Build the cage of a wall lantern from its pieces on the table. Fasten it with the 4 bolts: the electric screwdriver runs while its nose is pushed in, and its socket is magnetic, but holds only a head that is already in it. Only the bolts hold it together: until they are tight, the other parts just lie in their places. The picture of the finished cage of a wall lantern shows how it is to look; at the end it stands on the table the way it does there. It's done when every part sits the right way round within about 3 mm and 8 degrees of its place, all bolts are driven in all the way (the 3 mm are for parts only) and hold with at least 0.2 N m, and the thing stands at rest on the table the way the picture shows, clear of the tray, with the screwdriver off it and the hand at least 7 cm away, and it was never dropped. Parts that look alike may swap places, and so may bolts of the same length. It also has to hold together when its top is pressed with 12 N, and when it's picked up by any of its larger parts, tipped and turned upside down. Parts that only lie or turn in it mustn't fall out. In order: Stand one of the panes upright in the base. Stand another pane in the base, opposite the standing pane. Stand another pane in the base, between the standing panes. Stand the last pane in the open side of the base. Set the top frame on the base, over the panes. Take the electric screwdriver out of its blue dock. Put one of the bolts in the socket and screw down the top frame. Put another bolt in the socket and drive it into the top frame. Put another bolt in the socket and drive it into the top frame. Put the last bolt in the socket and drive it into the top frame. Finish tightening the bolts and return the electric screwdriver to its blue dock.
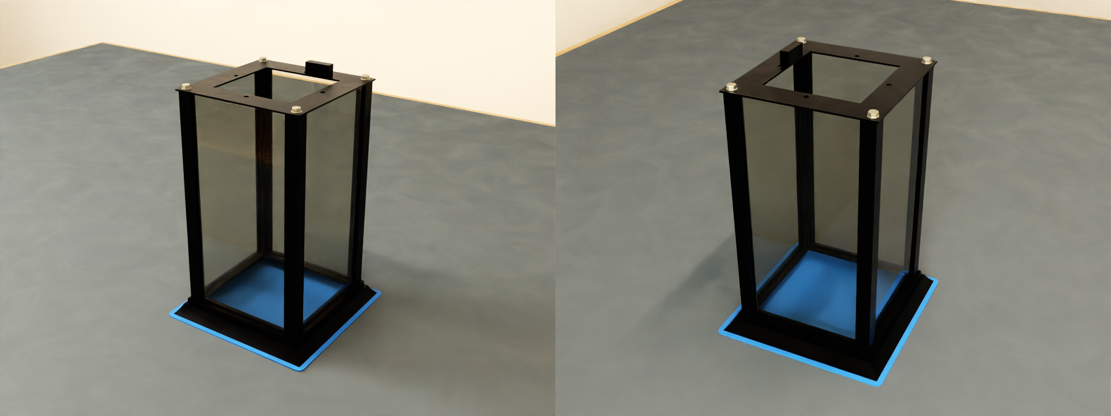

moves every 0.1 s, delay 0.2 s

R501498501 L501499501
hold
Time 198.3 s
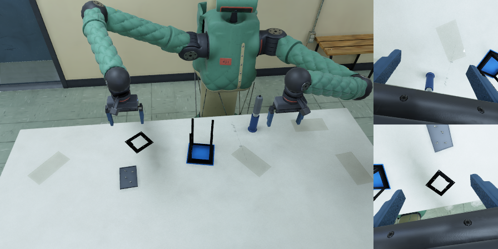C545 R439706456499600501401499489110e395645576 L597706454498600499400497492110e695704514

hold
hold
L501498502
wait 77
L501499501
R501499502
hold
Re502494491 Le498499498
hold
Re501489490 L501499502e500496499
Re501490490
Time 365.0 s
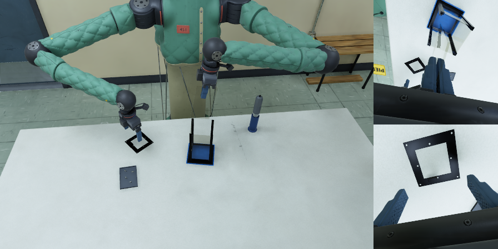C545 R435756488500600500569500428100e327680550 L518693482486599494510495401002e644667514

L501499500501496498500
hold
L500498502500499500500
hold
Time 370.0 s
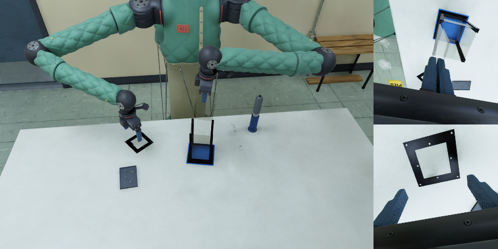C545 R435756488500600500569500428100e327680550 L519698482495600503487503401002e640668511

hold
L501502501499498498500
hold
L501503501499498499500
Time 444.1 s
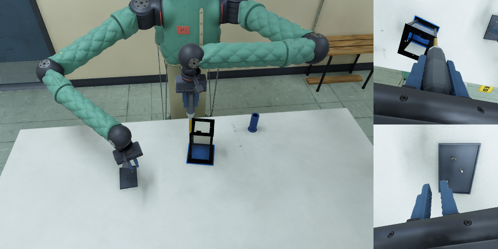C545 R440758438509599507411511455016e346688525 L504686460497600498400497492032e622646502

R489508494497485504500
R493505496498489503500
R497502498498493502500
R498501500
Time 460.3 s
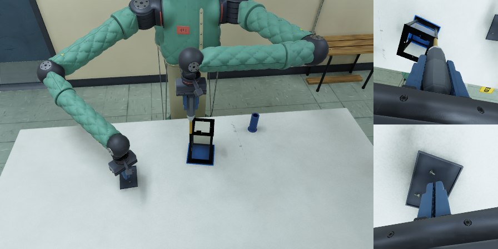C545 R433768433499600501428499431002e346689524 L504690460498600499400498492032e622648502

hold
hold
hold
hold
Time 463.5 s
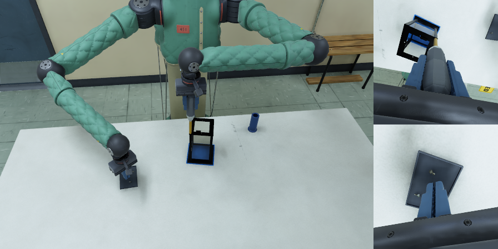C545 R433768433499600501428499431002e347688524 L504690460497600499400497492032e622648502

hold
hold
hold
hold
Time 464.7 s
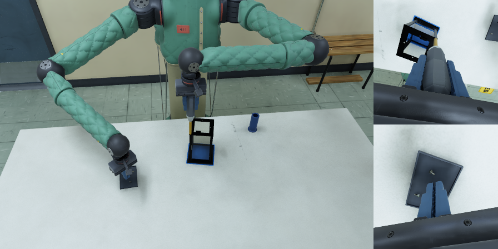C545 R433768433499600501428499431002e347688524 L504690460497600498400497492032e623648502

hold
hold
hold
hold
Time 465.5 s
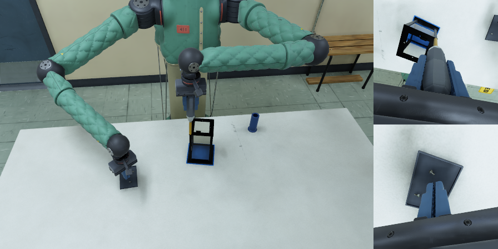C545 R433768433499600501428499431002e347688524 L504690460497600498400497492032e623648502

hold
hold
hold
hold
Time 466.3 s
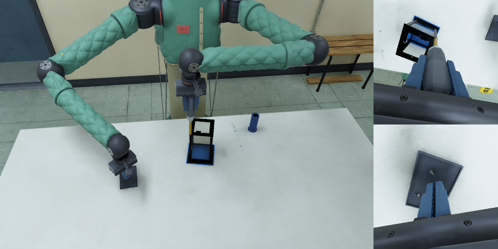C545 R433768433499600501428499431002e347688524 L504691460497600498400497492032e623648502

hold
hold
hold
hold
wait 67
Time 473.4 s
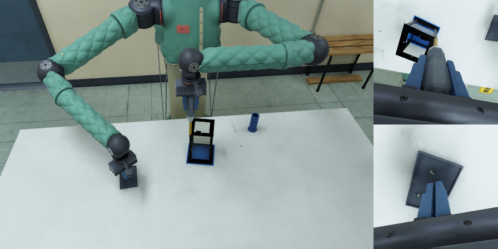C545 R433768433499600501428499431002e347688524 L504691460497600498400497492032e623648502

hold
hold
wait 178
R501498501500500499490
R503496503500503498500
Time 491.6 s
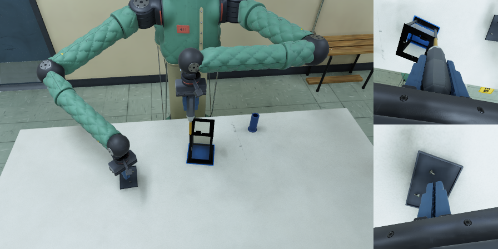C545 R433768433499600501428499431002e347688524 L504691460497600498400497492032e623648502

R506493505501507498500
R511490507504513496500
R516487510506519494500
R519483513508524492500 L501500502
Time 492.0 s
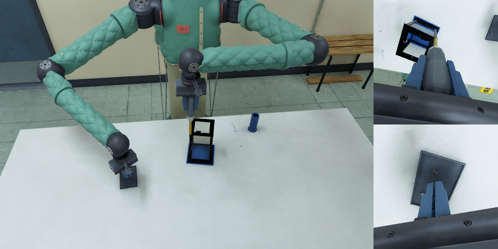C545 R434767434501600502423502436002e346688525 L504691460497600498400497492032e623648502

R521480514509527491500 L501497502
R522479515510528492500 L501494502
R522479515512527493500e503502496 L501492502500500501500
R523478514513527493500 L502487503500500502500
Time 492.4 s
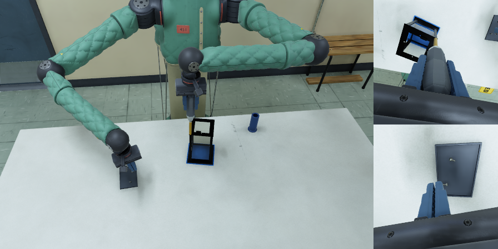C545 R442760439515598510406518470001e346690526 L504690460497600498400497492032e623647502

R522478514514526494500 L504485505498500504500
R522478515515526494500 L506485510495500509500e519503509
R522478515516526495500 L507488515492500514500
R522478515516525496500 L505492518490500518500
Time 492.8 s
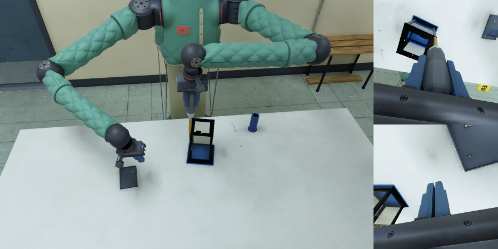C545 R450752445531593520405529513001e345690526 L505686461493600496401492493032e625647503

R522479514517524496500 L501496520489499519500
R521479513519523496500e505502495 L496502520488499520500
R521479514520523497500 L493507520488500520500
R520480514520521498500 L494512517489500519500
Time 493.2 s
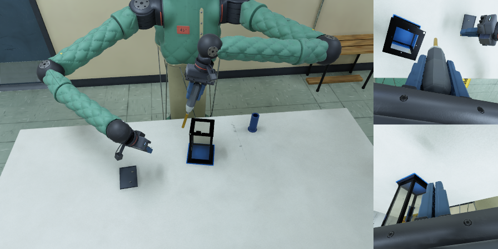C545 R458744451544586527417527549001e345690526 L506683468471594483405469495032e639653511

R520480513519520498500 L496516515490500518500
R517482512515515499500 L497515510492501514500
R515483510511511499500 L498513505495501510500
R512485508507506499500 L498509501497500505500
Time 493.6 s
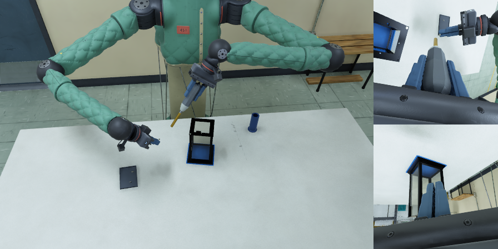C545 R467736456557575534439510579001e345690526 L503689474446578468417444502032e651668520

R510486507 L498505500
R509488506501501500500
R508490505 L500498501
R505493504
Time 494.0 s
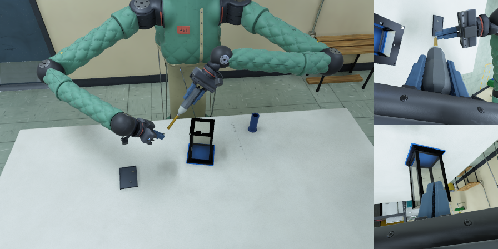C545 R472730460561570537448501585001e346689525 L502694475440572465422437505032e654675522

R503494503
hold
hold
R501499501
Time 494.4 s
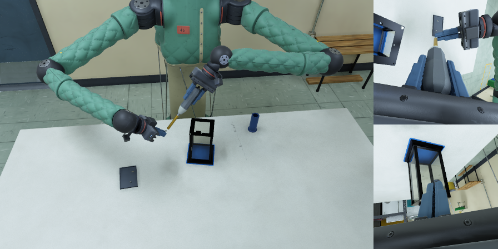C545 R474727461561570536448501586001e346689525 L502694475440572465422437505032e654675522

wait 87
R502498502
R503496502
R503494502
R503493503e505498494
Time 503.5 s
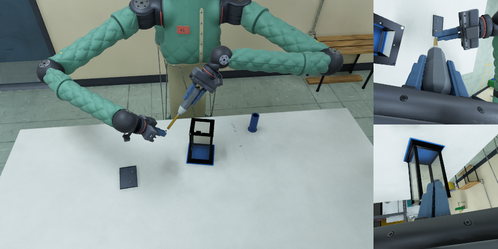C545 R474727461561570536448501586001e346689525 L502694475440572465422437505032e654675522

R504495503
R503496502
R503497502
R503498502
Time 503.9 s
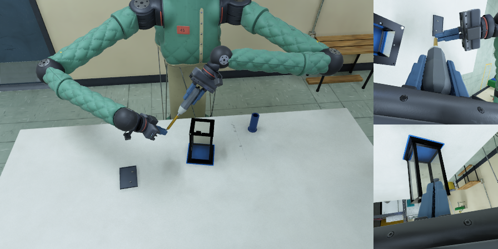C545 R475726462561570536448501586001e346687524 L502694475440572465422437505032e654675522

R503498503
R503499503
R503498502498500502500 L500498502500500501500
R501497501496500506500 L500498501
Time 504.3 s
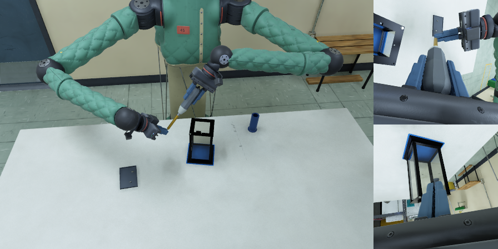C545 R476726462561570536448501585001e346687524 L502694475440572465422437505032e654675522

R500496500494500510500 L500498501501498503500
R500496500493500512500 L500499501506492505500
R500495500494500510500 L500499501510488507500e497506499
R500496501497500505500 L500499501511486507500
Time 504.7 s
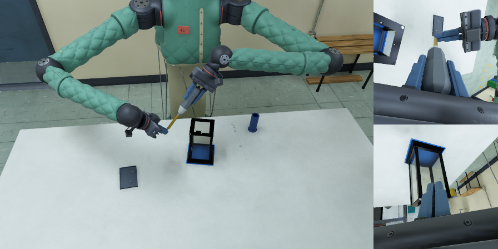C545 R476725462555577532448501585001e347685523 L502694475440572465423437503032e654675523

L500499501511486507500
L500500501512486507500
L500500501511486507500
L500500501511486506500
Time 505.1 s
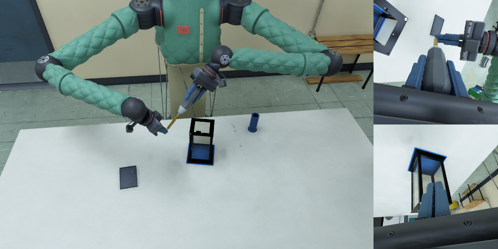C545 R475724462547584528448501585001e348682521 L502694475440571464431431479032e654677523

L501500501512485507500
L501500501512485507500
L500499502511486506500
L500499501511485506500
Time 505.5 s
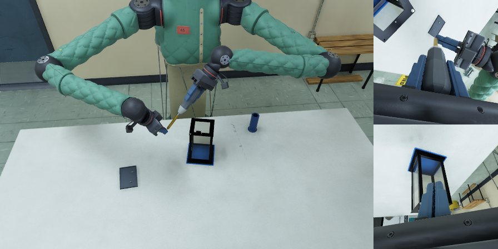C545 R475724462547584528448501585001e348682521 L503694475440571464445430454032e653680523

L500500501511485507500
L501500501511486507500
L501499501511486507500
L501498501511486507500
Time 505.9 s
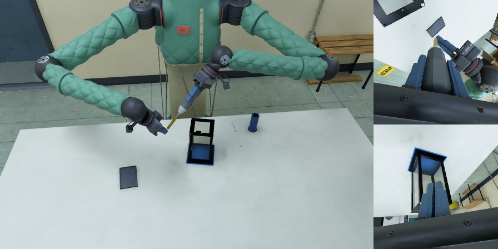C545 R475724462547584528448501585001e348682521 L503694476441572463464435433032e653683523

L501498501509488505500
L501498501505494503500
R501498501 L501499501501498501500
hold
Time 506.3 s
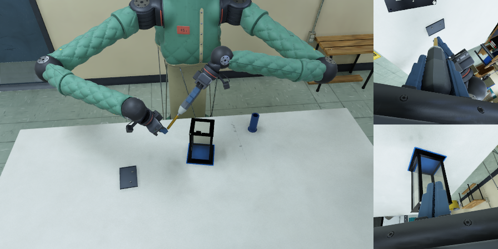C545 R476724462547583528448501585001e348682521 L503695476441572463484445418032e652686522

hold
hold
hold
hold
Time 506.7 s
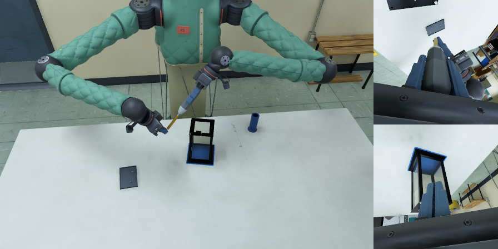C545 R476724462547583528448501585001e348682521 L503695476441572463486446417032e652687523

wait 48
R501499502500500500515
R501499502500500500510
hold
R501498501
L501497502
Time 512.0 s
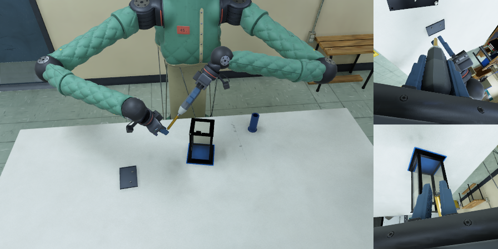C545 R476724462547583528448501585017e348682521 L503695476441572463486446417032e652687523

hold
hold
L502496502
R500499501 L503495503
R499500500 L505492504
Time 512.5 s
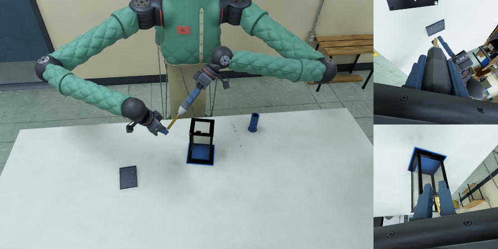C545 R476724462547583528448501585011e348682521 L503695476441572463486446417032e652687523

R497501499 L507490505
R494503497 L509489505500500500500e506493504
R493505496499499501500 L513487506501500499500
R496503497498497501500 L520484506502500496500
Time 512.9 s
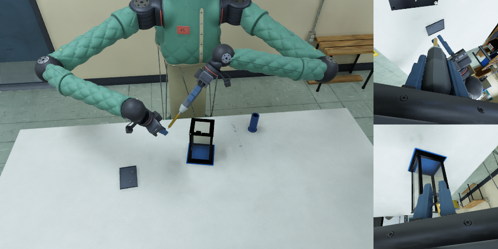C545 R475725462547583528448501585011e348682521 L504693477441572463486446417032e653686523

R503498499495495502520 L528481506504500493500
R515490503491490503500 L536478505506500490500
R527483508488485505540e523490476 L542477505507500488500
R535480511486481507533 L546479506507500487500
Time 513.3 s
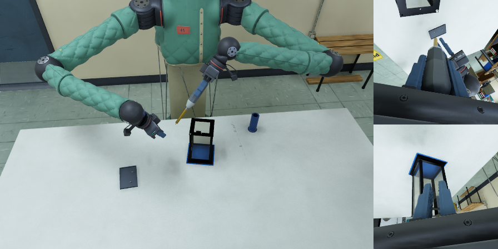C545 R473727460545585527444503583020e348682521 L512687479446577466483450415032e658679526

R540479512484478508540 L549482507508500485500
R541484513485477509529 L551486506509499484500
R542489513486476510523e546486464 L553489506509500484500
R541495513487477510500 L553493507509500485500e513484515
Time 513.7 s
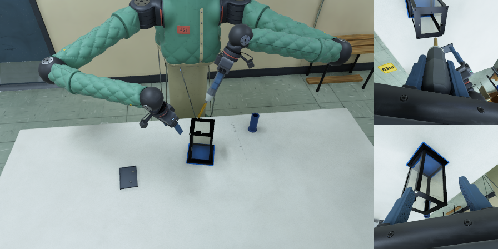C545 R485720462533592521427511567075e358677510 L529680481460588474475462411032e664667531

R539499513489478510500 L550497507509500485500
R535501512491480509500 L544499506508500486500
R528506510493483508500 L536505505506500488500
R520503506495487506500 L526501503505500491500e504496506
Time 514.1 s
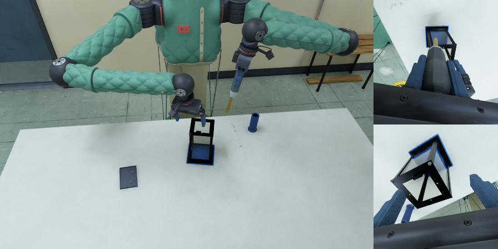C545 R505716467511599508405508531108e377669497 L554676483485598488468484407032e670659538

R512502505497492504500 L515500503503500494500e503490504
R506501504498495502500 L508498502502500496500e502488503
R503498502 L503496502
R500502503500499501500 Le500499500
